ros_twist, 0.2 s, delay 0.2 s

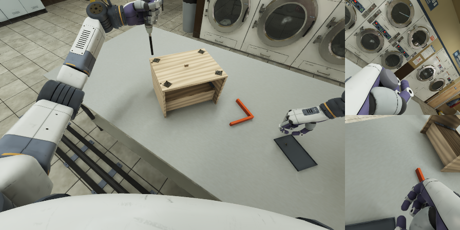R 437 -449 79, -17 -5 -98, 24 97 -9, 2, tips 18 34 106, 18 60 108, 7 43 74, -10 40 66, -22 39 59. L 692 88 412, -37 -93 0, -93 37 -5, 0, tips 35 -65 102, 21 -40 66, 5 -39 66, -10 -34 61, -22 -33 59. Base. Camera 123 6 595, 58 5 -81, 9 -100 0

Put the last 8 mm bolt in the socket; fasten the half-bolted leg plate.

right_twist: {linear: {x: -0.018, y: -0.054, z: -0.102}, angular: {x: 0.25, y: -0.33, z: 0.35}}
right_gripper: {position: 0.002}
right_thumb: {thumb_x: 0.000, thumb_y: 0.000, thumb_z: 0.000}
right_index: {index_x: 0.000, index_y: 0.000, index_z: 0.000}
right_middle: {middle_x: 0.000, middle_y: 0.000, middle_z: 0.000}
right_ring: {ring_x: 0.000, ring_y: 0.000, ring_z: 0.000}
right_little: {little_x: 0.000, little_y: 0.000, little_z: 0.000}
left_twist: {linear: {x: 0.000, y: 0.000, z: 0.000}, angular: {x: 0.00, y: 0.00, z: 0.00}}
left_gripper: {position: 0.000}
left_thumb: {thumb_x: 0.000, thumb_y: 0.000, thumb_z: 0.000}
left_index: {index_x: 0.000, index_y: 0.000, index_z: 0.000}
left_middle: {middle_x: 0.000, middle_y: 0.000, middle_z: 0.000}
left_ring: {ring_x: 0.000, ring_y: 0.000, ring_z: 0.000}
left_little: {little_x: 0.000, little_y: 0.000, little_z: 0.000}
cmd_vel: {linear: {x: 0.000, y: 0.000}, angular: {z: 0.00}}
